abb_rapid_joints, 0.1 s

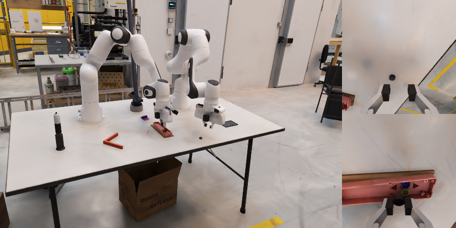R joints 80 30 -29 133 26 18 -60, 431 17 55, 12 -1 -99, 99 0 12, 18. L joints 15 26 -3 124 2 30 -55, 613 244 82, 0 0 -100, 91 41 0, 30. Camera 1811 -701 746, -81 45 -37, 47 88 5
T_ROB_R: MoveAbsJ [79.5,30.0,-28.9,132.5,25.8,18.3,-60.1], vmax, fine, tool0;
T_ROB_R: g_MoveTo 18.3;
T_ROB_L: MoveAbsJ [14.7,26.2,-2.7,123.8,2.3,30.2,-55.4], vmax, fine, tool0;
T_ROB_L: g_MoveTo 29.5;

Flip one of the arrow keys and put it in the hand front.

T_ROB_R: MoveAbsJ [79.2,30.5,-28.4,132.4,26.1,18.0,-60.2], vmax, fine, tool0;
T_ROB_R: g_MoveTo 0.2;
